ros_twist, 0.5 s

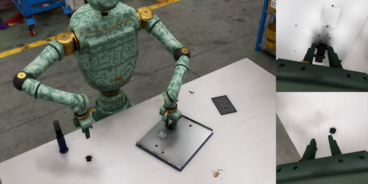R 425 -333 138, -1 1 -100, 100 -1 -1, 36. L 530 107 29, 1 -1 -100, -94 -35 -1, 35. Base. Camera 1608 -652 1380, -68 36 -64, 51 86 -5

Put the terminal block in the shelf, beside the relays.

right_twist: {linear: {x: 0.000, y: 0.000, z: 0.000}, angular: {x: 0.00, y: 0.00, z: 0.00}}
right_gripper: {position: 0.036}
left_twist: {linear: {x: -0.011, y: 0.018, z: 0.067}, angular: {x: 0.00, y: 0.00, z: -0.10}}
left_gripper: {position: 0.027}
cmd_vel: {linear: {x: 0.000, y: 0.000}, angular: {z: 0.000}}
